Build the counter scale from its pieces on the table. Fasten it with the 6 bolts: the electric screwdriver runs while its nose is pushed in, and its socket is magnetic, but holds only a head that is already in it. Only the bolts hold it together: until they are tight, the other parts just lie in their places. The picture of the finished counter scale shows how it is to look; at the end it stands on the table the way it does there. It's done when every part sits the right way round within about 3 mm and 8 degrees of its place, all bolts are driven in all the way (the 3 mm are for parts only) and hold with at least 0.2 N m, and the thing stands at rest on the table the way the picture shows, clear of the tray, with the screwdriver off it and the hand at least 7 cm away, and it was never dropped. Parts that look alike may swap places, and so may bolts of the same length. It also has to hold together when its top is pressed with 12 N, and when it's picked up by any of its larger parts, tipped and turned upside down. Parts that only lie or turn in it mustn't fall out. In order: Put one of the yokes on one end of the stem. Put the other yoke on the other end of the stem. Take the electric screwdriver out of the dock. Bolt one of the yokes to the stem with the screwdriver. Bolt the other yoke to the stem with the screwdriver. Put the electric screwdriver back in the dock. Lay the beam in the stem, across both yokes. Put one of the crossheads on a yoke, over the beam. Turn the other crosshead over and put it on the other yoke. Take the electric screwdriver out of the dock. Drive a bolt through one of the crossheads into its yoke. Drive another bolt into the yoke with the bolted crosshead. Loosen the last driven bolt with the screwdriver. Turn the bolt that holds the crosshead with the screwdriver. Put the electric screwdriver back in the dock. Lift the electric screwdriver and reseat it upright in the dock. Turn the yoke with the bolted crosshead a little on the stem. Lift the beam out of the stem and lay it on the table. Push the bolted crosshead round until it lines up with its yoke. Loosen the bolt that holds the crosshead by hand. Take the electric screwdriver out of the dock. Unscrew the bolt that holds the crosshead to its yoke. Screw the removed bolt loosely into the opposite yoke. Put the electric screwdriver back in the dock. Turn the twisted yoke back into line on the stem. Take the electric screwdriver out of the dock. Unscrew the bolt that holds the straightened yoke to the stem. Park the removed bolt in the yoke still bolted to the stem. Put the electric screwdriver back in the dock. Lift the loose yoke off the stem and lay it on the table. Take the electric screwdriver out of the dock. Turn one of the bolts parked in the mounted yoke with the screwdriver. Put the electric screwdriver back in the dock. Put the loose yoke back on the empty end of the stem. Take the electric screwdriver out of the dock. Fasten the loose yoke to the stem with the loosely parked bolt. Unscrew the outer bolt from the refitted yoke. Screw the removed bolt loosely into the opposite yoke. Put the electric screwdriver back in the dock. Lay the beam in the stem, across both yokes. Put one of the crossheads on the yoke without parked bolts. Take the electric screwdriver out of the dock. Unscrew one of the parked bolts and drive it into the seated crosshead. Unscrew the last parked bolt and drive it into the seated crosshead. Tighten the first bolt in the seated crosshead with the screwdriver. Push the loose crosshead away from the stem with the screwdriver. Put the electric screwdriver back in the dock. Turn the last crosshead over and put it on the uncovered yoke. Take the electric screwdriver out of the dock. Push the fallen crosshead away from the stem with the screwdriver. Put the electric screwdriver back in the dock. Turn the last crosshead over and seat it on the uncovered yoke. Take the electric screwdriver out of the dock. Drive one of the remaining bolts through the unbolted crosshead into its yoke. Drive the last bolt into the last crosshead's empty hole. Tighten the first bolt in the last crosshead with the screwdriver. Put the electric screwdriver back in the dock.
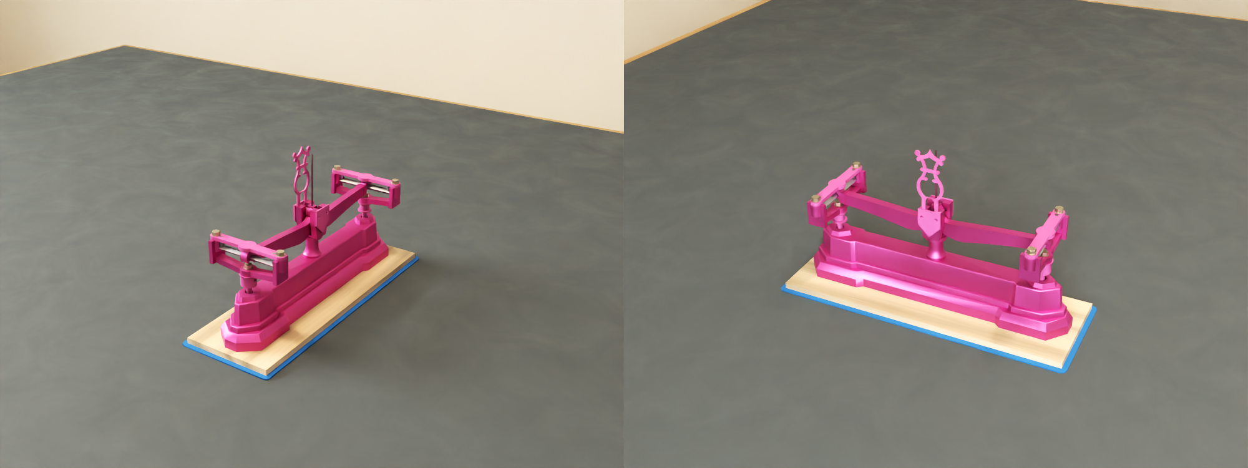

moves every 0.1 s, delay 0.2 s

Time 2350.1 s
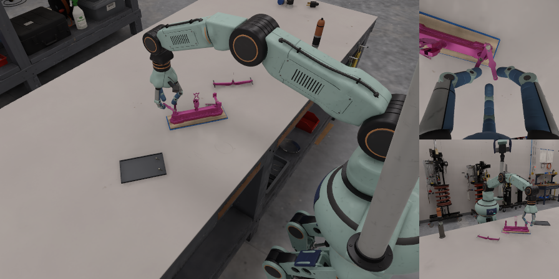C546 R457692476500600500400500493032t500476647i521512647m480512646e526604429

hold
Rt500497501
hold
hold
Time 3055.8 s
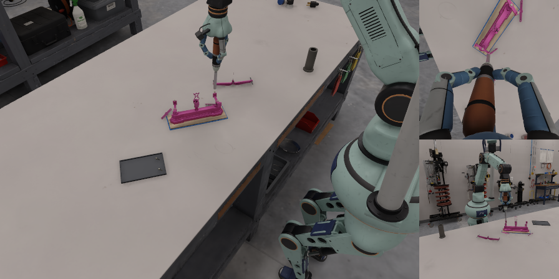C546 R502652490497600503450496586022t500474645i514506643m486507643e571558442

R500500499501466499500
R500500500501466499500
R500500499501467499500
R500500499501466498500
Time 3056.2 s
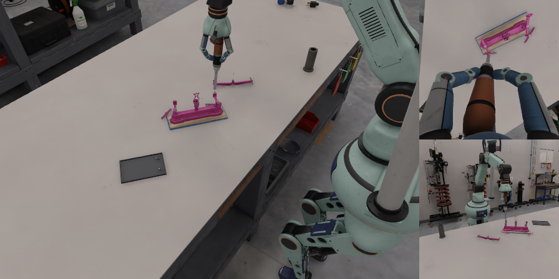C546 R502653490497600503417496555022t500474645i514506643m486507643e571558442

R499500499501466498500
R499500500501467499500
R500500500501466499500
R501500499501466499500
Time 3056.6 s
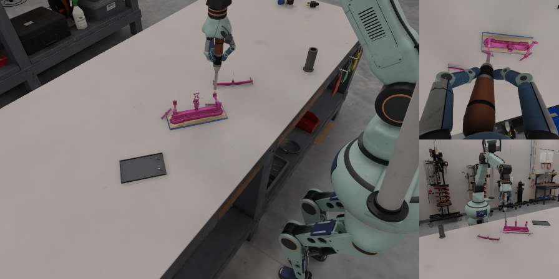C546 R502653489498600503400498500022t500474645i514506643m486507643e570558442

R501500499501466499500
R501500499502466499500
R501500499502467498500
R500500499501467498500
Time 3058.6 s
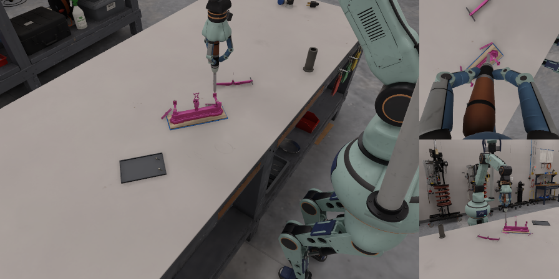C546 R502655489499600504555504417022t500474645i514506643m486507643e570559442

hold
hold
hold
hold
hold
hold
hold
hold
hold
hold
hold
hold
hold
Rm522481482
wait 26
R500500500
R499501501
R499501500
R500502500
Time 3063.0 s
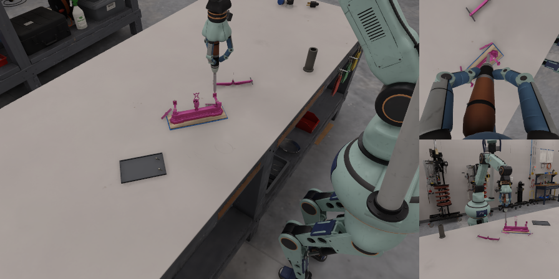C546 R502655489499600504555504417021t500474645i514506643m486507643e570559442

R501503500
R501503500i479482482
R500499500
hold
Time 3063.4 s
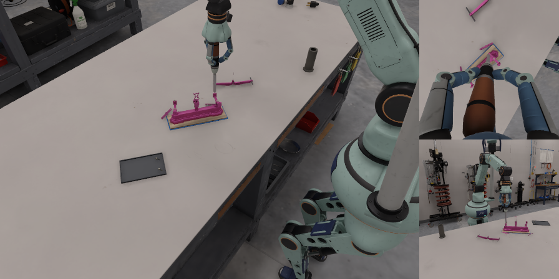C546 R502656489498600504555504417021t500474645i514506643m486507643e570559442

hold
hold
hold
hold
hold
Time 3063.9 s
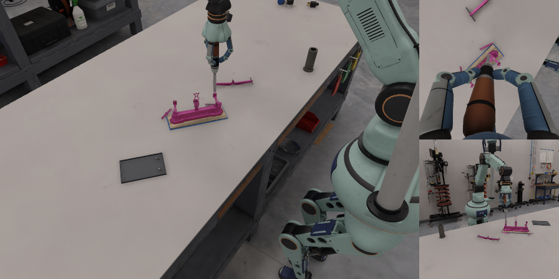C546 R502656489499600504555504417021t500474645i514506643m486507643e570559442

hold
hold
hold
hold
hold
Rm522481481
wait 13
R500498500
R500497500
hold
hold
R501500500
R501502500
R500502500
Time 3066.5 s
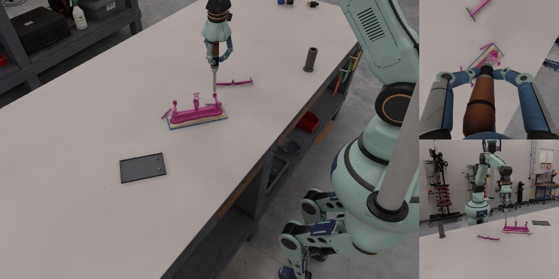C546 R502655489499600504555504417021t500474645i514506643m486507643e570559442

R500502500
R500499500
hold
hold
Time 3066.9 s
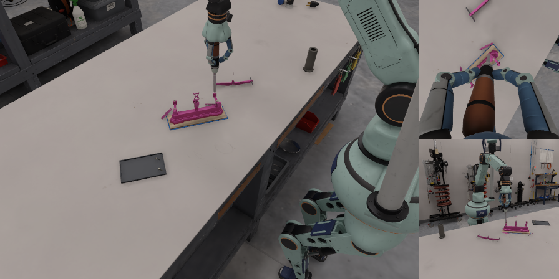C546 R502656489498600504555504417021t500474645i514506643m486507643e570559442

hold
hold
hold
hold
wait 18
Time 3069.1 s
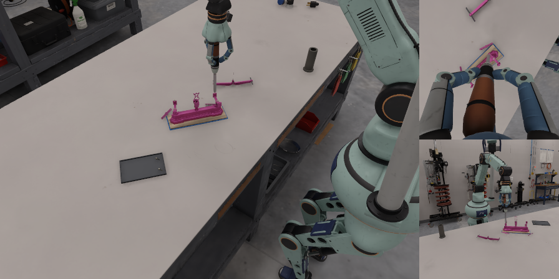C546 R502656489499600504555504417021t500474645i514506643m486507643e570559442

hold
R500498500
hold
R499498500
R500499500
R501501500
R501501500
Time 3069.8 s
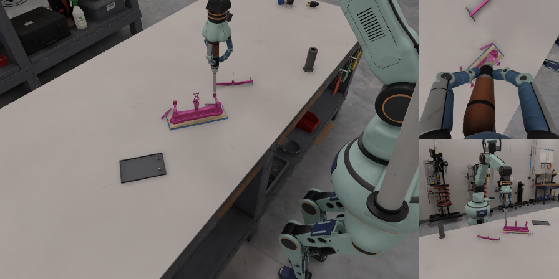C546 R502655489499600504555504417022t500474645i514506643m486507643e570559442

R500501500
R500499500
hold
hold
hold
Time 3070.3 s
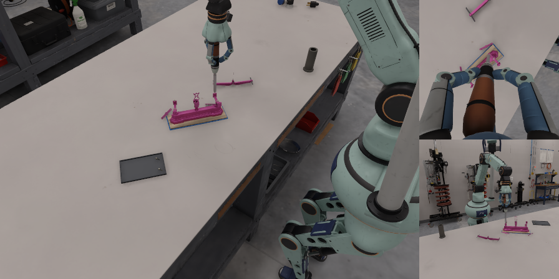C546 R502656489499600504555504417022t500474645i514506643m486507643e570559442

hold
hold
hold
hold
hold
hold
Ri479482483
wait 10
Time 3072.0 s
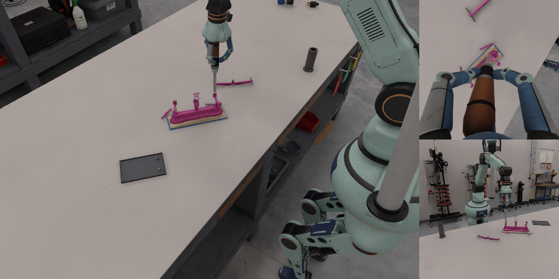C546 R502656489499600504555504417022t500474645i514506643m486507643e570559442

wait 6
R499498500
R499497500
hold
R500499500
R500501500
R500502500
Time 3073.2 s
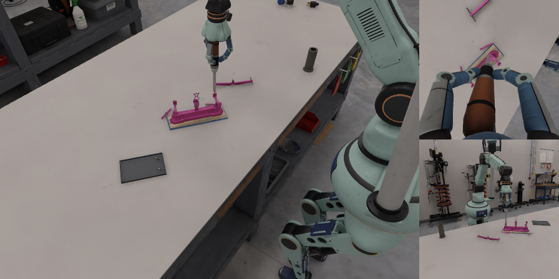C546 R502655489499600504555504417022t500474645i514506643m486507643e570559442

R500502500
R500499500
hold
hold
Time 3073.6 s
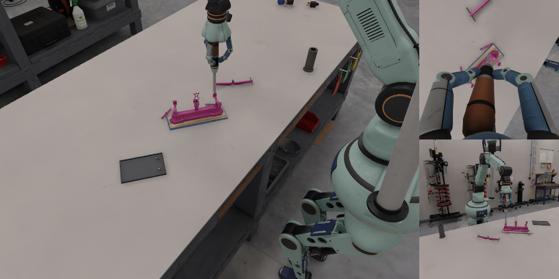C546 R502656489499600504555504417022t500474645i514506643m486507643e569559442

hold
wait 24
R500497500
hold
R501498499
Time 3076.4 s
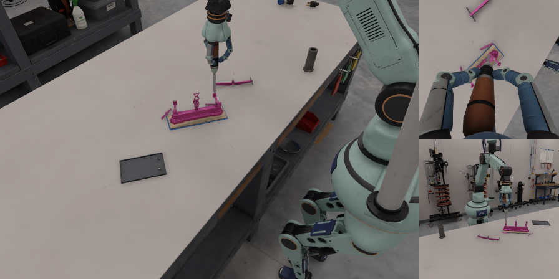C546 R502656489499600504555504417022t500474645i514506643m486507643e570559442

hold
R501500500
R501502500
R500502500
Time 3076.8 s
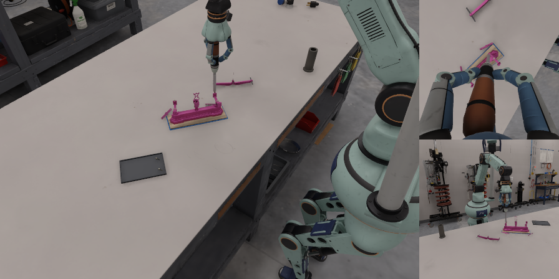C546 R502655489499600504555504417022t500474645i514506643m486507643e570559442

R500502500
R500499500
hold
hold
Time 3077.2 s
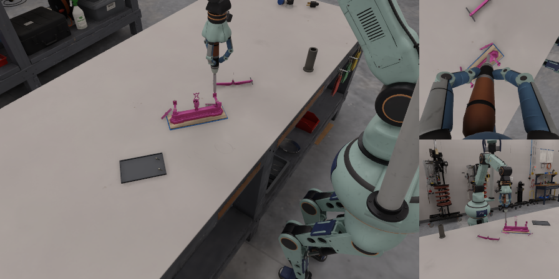C546 R502656489498600504555504417022t500474645i514506643m486507643e570559442

hold
hold
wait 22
R500500500500504500500
R500501500500511500500
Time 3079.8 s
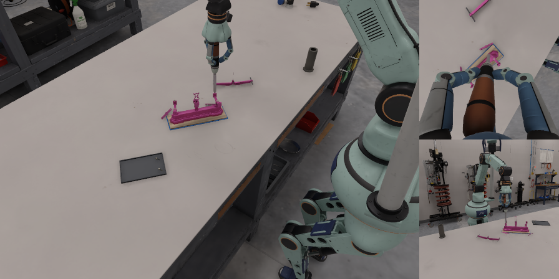C546 R502656489499600504555504417022t500474645i514506643m486507643e570559442

R499501499500522500500
R497501499500534500500i479481483
R497500500500542500500
R498499500500544500500
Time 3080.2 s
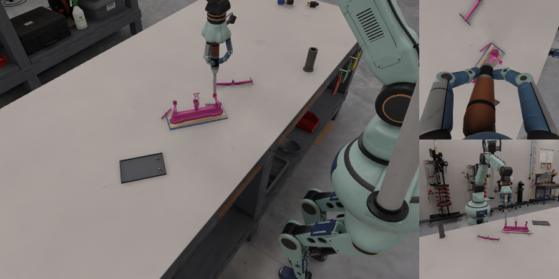C546 R502656489500600504525504403022t500474645i514506643m486507643e569560442

R497499500500544500500
R497499501500544500500i479481482
R498499501500545500500
R498499502500545500500
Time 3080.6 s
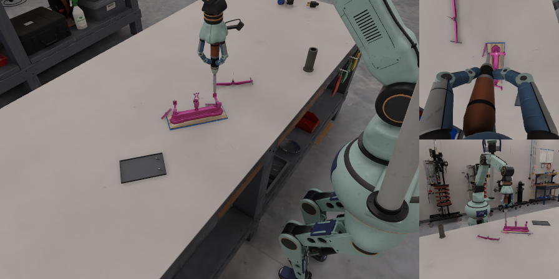C546 R501656489503600503460504409022t500474645i514506643m486507643e567562443

R499500502500544500500
R499500502500544500500
R499500502500544500500
R499499503500544500500
